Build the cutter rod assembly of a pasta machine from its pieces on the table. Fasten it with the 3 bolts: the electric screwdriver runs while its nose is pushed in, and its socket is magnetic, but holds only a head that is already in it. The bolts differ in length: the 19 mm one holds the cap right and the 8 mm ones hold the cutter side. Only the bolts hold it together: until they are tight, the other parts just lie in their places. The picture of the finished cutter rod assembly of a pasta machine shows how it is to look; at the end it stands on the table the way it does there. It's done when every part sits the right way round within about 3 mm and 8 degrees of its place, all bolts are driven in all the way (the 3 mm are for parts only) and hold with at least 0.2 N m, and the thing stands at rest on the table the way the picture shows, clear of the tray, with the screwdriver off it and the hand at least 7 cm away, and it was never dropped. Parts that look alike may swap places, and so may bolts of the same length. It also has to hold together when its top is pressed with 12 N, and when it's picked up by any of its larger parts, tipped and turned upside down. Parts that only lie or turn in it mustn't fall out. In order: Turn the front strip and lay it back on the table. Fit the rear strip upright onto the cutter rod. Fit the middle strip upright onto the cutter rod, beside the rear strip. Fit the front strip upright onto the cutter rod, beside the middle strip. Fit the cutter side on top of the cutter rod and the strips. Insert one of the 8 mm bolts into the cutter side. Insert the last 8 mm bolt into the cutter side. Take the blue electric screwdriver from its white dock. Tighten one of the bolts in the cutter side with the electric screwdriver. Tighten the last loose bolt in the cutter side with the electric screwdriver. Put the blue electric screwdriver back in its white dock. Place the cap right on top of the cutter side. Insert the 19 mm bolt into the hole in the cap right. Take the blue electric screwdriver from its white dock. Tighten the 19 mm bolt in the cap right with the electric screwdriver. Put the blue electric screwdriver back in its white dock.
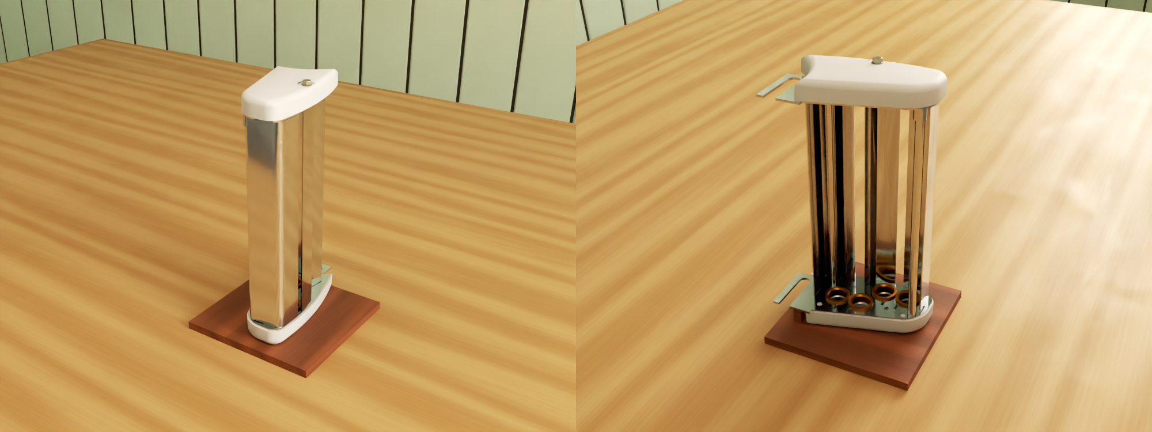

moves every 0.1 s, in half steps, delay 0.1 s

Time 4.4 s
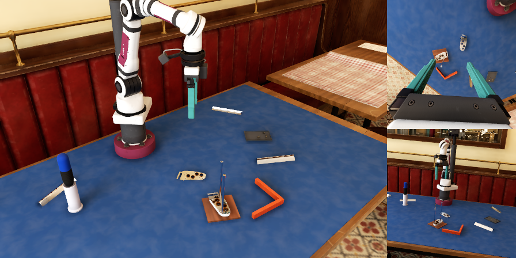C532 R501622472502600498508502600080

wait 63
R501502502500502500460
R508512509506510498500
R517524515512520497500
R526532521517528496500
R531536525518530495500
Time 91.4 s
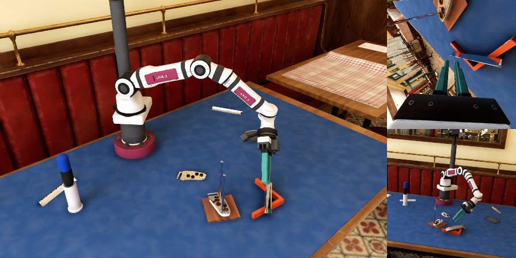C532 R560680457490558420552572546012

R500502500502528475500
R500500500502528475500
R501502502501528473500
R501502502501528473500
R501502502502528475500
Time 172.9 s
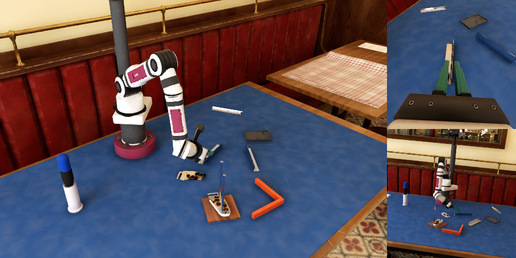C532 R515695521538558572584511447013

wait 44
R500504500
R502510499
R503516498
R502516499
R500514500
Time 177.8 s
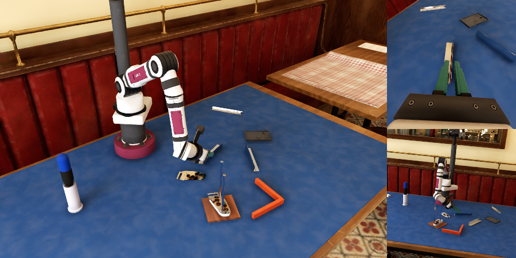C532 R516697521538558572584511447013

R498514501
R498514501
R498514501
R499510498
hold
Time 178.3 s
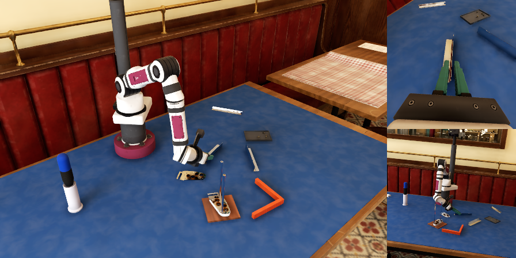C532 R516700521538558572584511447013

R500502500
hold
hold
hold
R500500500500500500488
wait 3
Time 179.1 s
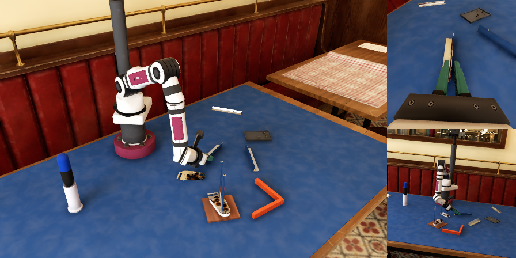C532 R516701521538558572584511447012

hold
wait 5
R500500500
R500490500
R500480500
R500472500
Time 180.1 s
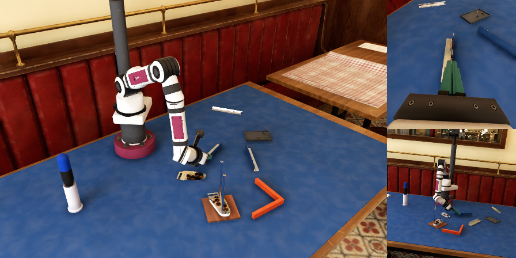C532 R515700521538558572584511447000

R500470500
R500478500
hold
hold
hold
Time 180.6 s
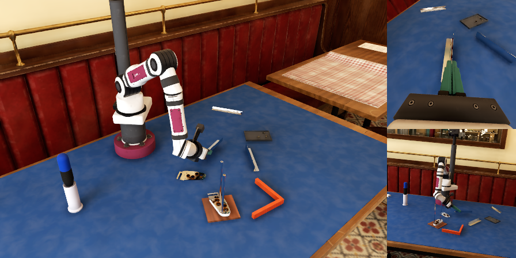C532 R515695521538559572584511447000

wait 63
R500486500
R500468500
R501454483490496499500
R504452462477490498500
R505454446470486498500
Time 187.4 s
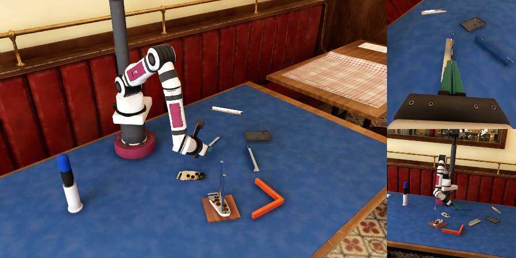C532 R515689519537560570584510447000

R505460442467484500500
R503464443466486503500
R503466446464486504500
R503468446464486507500
R504470447465486509500
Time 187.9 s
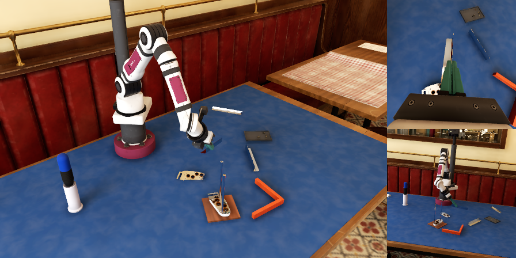C532 R516679504528579554590497457000

R505474449466486510500
R508476450466488510500
R515478450464488511500
R520480451463488510500
R526480452465488509500
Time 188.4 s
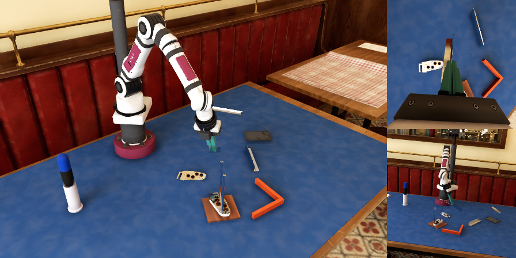C532 R518672490515594529595494470000

R532480450464488507500
R536482450463488505500
R541480449462486504500
R540480448463486503500
R540480445463486503500
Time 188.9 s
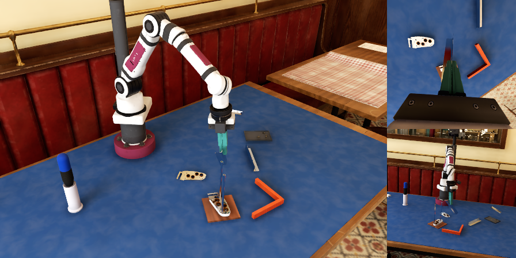C532 R526666477507600498598492483000

R536480443463488503500
R533480440463488503500
R527480435463486503500
R520482432463486505500
R509488430463488510500
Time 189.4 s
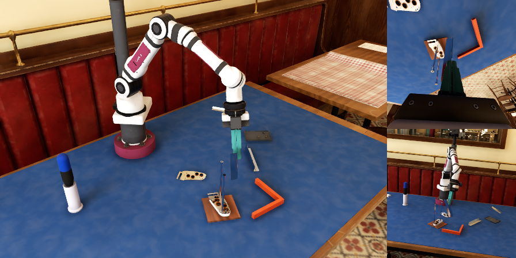C532 R535660461507595468600492498000

R497496426466488513500
R481514431471490514500
R470532443478494514500
R473542465486496512500
R483540485
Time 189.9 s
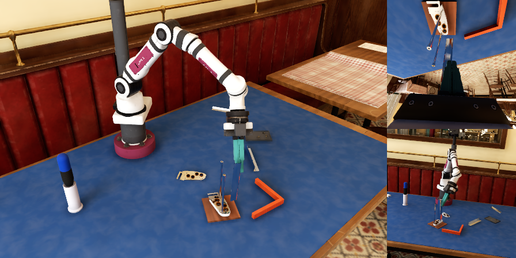C532 R534661444501583445600504508000

R493528497
hold
hold
hold
hold
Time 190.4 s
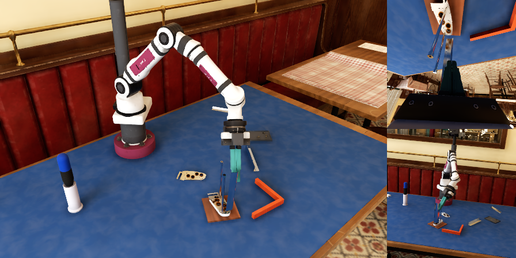C532 R532666442500582442599506509000

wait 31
R498502501
R493506504
R490510507
R490510507
R492510505
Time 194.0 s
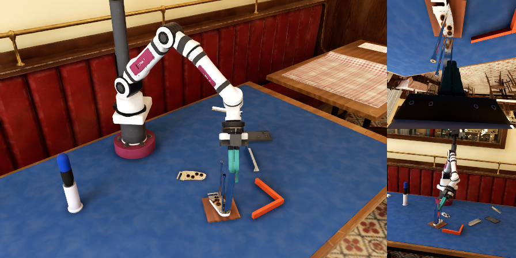C532 R531668443500582443599506508000

R496508505
R499506503
R500504500
hold
hold
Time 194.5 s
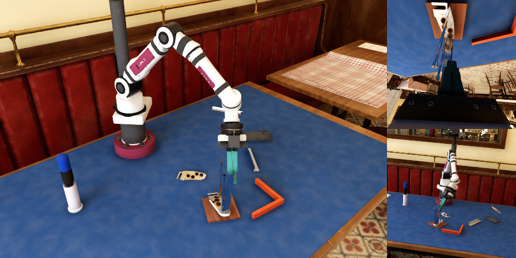C532 R530669444500582442599506509000

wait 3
R500502500
hold
R498504501
R498504501
R500504500
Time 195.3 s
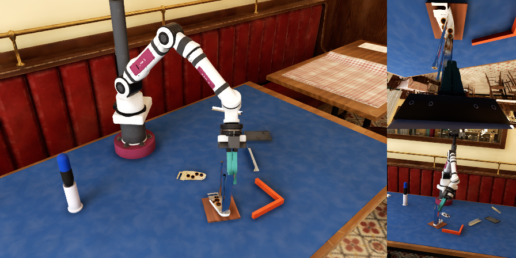C532 R530670444500582442599506509000

hold
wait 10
R500504500
R503504501
R504504499
hold
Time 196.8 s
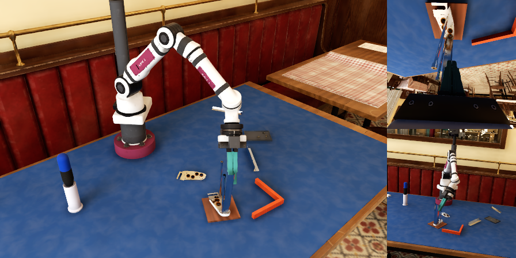C532 R530670444499582442599507509000

R501504497
R498504497
hold
R495504496
R498504497
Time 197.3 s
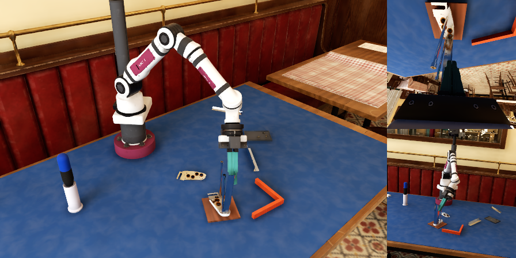C532 R530670443499582443599507509000

R502504496
R506504498
hold
R501502497
hold
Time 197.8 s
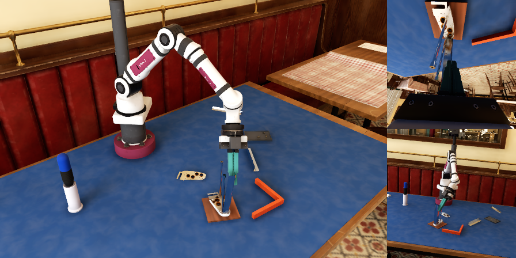C532 R530670443499582443599507508000

R497502495
hold
hold
R503504501
R504504502
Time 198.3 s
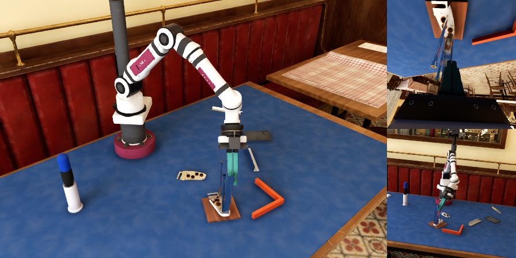C532 R530670443499582443599507509000

R506504501
R507504503
hold
R501502502501500497500
R497502502501500494500
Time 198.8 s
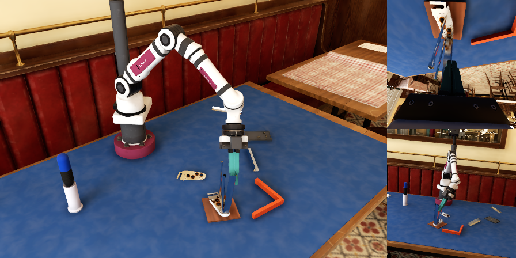C532 R531670443499582442599507508000

R494502502500500493500
R494502502500500493500
R494502502501500494500
R496502501501500494500
R497502502
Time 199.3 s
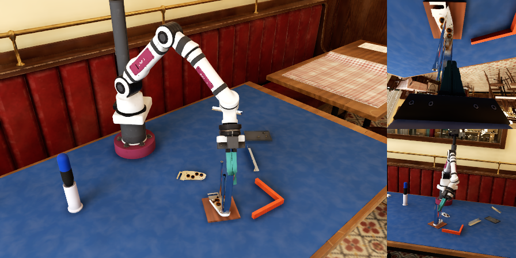C532 R530670443503581441600503509000

R497502502
hold
R498502501
hold
hold
hold
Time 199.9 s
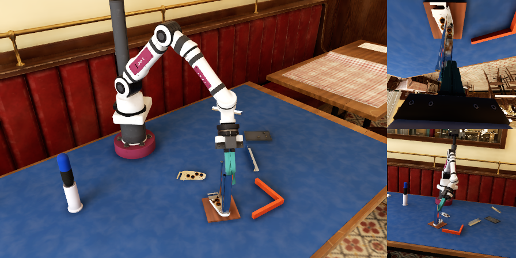C532 R529670443504581441600501509000

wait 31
R500502500503500501514
R500502500503500501509
hold
hold
hold
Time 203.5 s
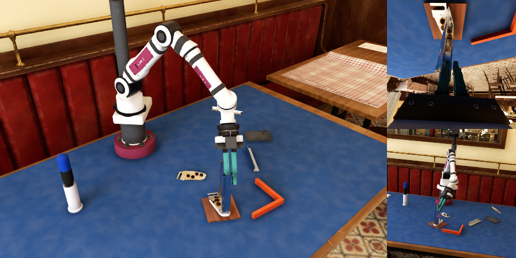C532 R529670443504581442600502509008

hold
hold
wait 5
R499498503
R499492506
R498488508
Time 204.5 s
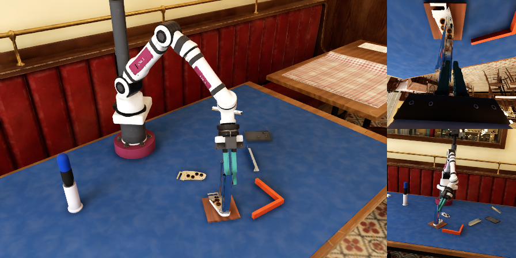C532 R529670444504582442600502509008

R499486510
R500484512
R499480513
R498478516
R498474518
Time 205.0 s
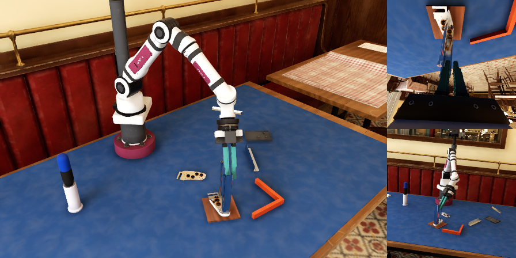C532 R529666446504581442600502509008

R498478516
hold
hold
R500500500
hold
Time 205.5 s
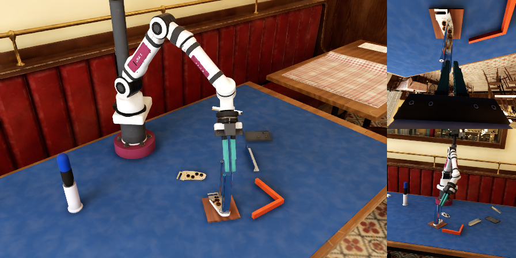C532 R528662449504582442600502509008

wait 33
R499490503
R499472506
R501466516499494503500
R506474532500482507500
R512488544502472513500
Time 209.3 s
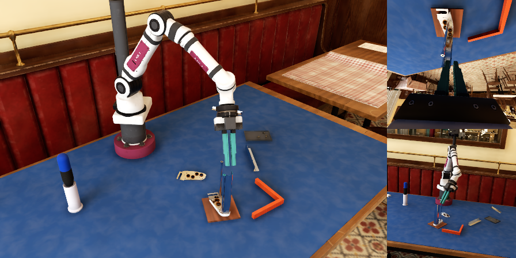C532 R529657452505581442599503512008

R517500551501468516500
R520504552502466518500
R518506553502464518500
R518506553503464515500
R515508552503464515500
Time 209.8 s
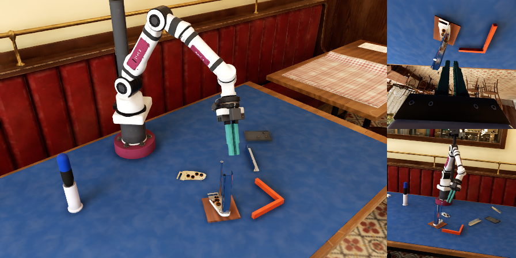C532 R534657465509583445590517540008

R513508553501466516500
R512508552501466516500
R511508553503464515500
R511510553503464515500
R512510554501464516500
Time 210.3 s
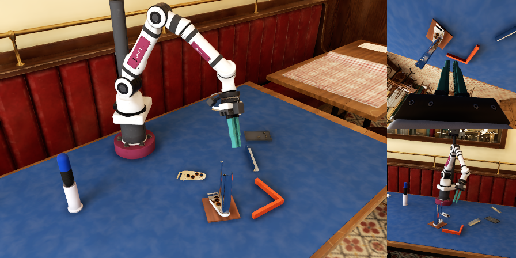C532 R538659479515585449570527566008

R511510553501464516500
R511508553503466515500
R511508553503466515500
R510508556503464515500
R508508557501464516500
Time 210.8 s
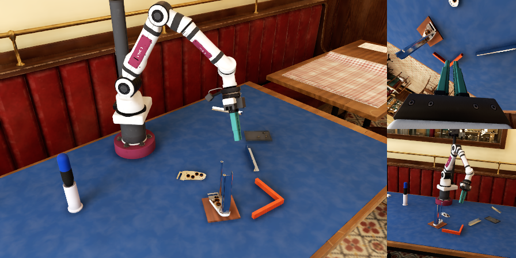C532 R541662493518587455542535584008

R506508556501464516500
R506510556503464515500
R506510556502464513500
R506508556502464513500
R506508556503464515500
